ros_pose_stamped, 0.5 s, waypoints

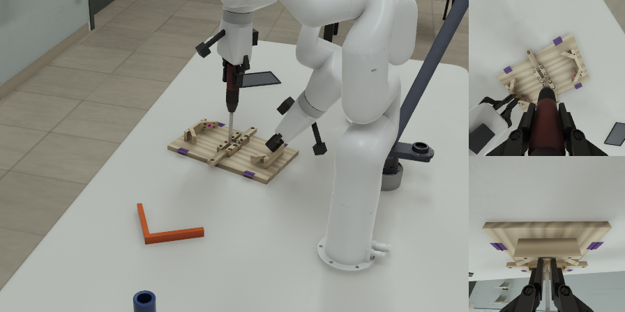R 280 10 75, 53 -15 -83, 29 96 1, 11. L 411 -27 226, 3 2 -100, 70 -71 1, 34. Camera 65 1464 896, 19 -84 -51, -97 -24 4
right_pose: {position: {x: 0.2796, y: 0.0100, z: 0.0748}, orientation: {x: 0.143, y: 0.947, z: -0.037, w: 0.287}}
right_gripper: {position: 0.0110}
left_pose: {position: {x: 0.4114, y: -0.0268, z: 0.2256}, orientation: {x: -0.926, y: -0.378, z: -0.019, w: 0.001}}
left_gripper: {position: 0.0338}

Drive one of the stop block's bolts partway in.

right_pose: {position: {x: 0.2786, y: 0.0064, z: 0.0670}, orientation: {x: 0.143, y: 0.947, z: -0.039, w: 0.284}}
right_gripper: {position: 0.0112}
left_pose: {position: {x: 0.4114, y: -0.0263, z: 0.2263}, orientation: {x: -0.926, y: -0.378, z: -0.016, w: 0.004}}
left_gripper: {position: 0.0000}
